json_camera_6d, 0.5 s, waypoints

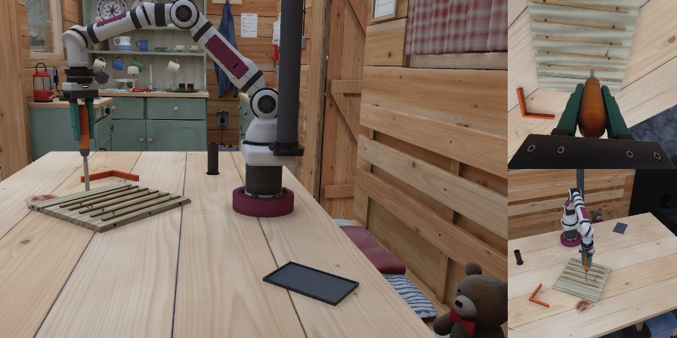R -449 -89 1227, -1 98 22, -56 18 -81, 30. Camera 1149, 2 -98 -22
{"arm": {"position": [-0.449, -0.089, 1.227], "rotation": [0.826, 0.129, -0.549, -0.564, 0.179, -0.806], "gripper": 0.030}}

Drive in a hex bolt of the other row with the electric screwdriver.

{"arm": {"position": [-0.485, -0.082, 1.194], "rotation": [0.828, 0.144, -0.542, -0.561, 0.172, -0.810], "gripper": 0.000}}
